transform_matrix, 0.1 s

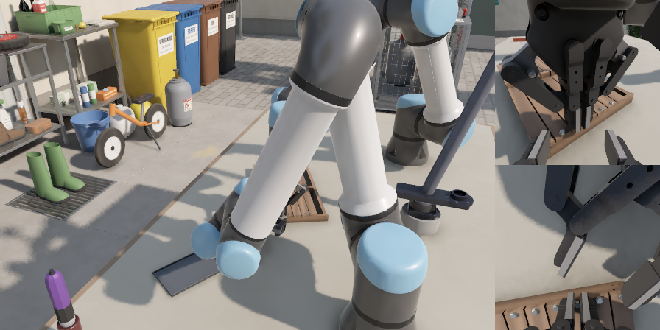R 356 130 812, 0 0 -100, 97 26 0, 5. L 368 179 810, -19 -92 -34, -98 20 0, 54. Camera 72 1046 1454, 34 -82 -47, -93 -38 -2
right matrix: -0.259 0.966 0.004 0.356 0.966 0.259 0.002 0.130 0.001 0.005 -1.000 0.812; gripper: 0.005
left matrix: -0.066 -0.979 -0.192 0.368 -0.332 0.203 -0.921 0.179 0.941 0.003 -0.338 0.810; gripper: 0.054

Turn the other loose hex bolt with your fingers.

right matrix: -0.260 0.966 0.004 0.356 0.966 0.260 0.000 0.130 -0.001 0.004 -1.000 0.812; gripper: 0.019
